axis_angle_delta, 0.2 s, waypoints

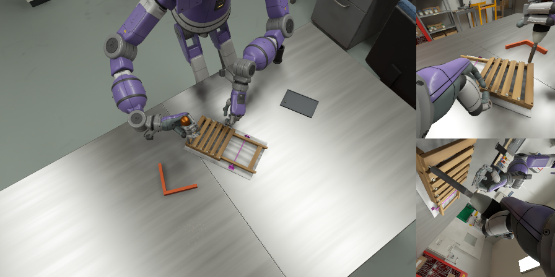R 466 -383 176, 97 26 -4, -26 96 -5, 0, tips 36 65 102, 20 37 70, 6 35 70, -9 32 64. L 402 -216 56, -15 -40 -90, -94 35 0, 3, tips 17 -34 106, 18 -61 108, 6 -44 74, -10 -41 66. Base. Camera 899 -590 1100, -39 22 -89, 55 84 -3

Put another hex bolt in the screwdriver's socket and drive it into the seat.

right position: 0.0 0.0 -0.1; rotation: 0.06 0.99 -0.14 0.3; thumb: -0.2 0.5 -0.4; index: 0.2 0.8 -1.5; middle: 0.1 1.0 -1.3; ring: -0.2 1.2 -1.0
left position: 0.0 0.0 0.0; rotation: -0.70 0.38 -0.60 0.1; thumb: 0.0 0.0 0.0; index: 0.0 0.1 0.0; middle: 0.0 0.0 0.0; ring: 0.0 0.0 0.0
